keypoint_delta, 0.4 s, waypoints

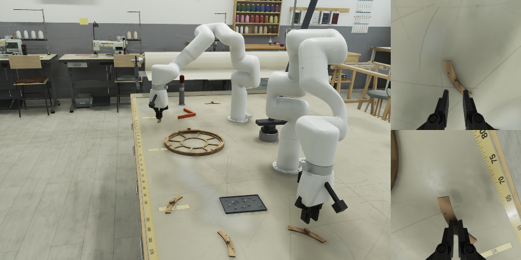R -197 566 1736, 0 100 0, -95 0 32, 7. L 360 569 807, 0 100 0, -90 0 -43, 25. Camera 645, 1 35 93, 100 -2 0

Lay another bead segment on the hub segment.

R624482396494500503506500499 L500500500500500500500500500
